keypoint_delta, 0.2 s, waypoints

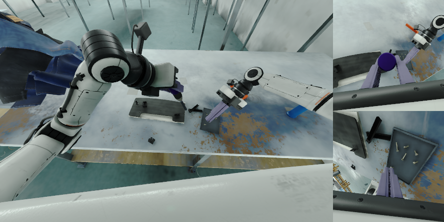R 218 484 302, -56 76 -32, 83 49 -27, 2. L 31 280 304, 49 71 50, 87 -36 -34, 37. Base. Head -6 54. Camera 528, 0 81 59, 100 0 0

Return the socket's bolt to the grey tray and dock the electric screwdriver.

R493489490527522509521517521 L500499500468513512532487487 B500500500
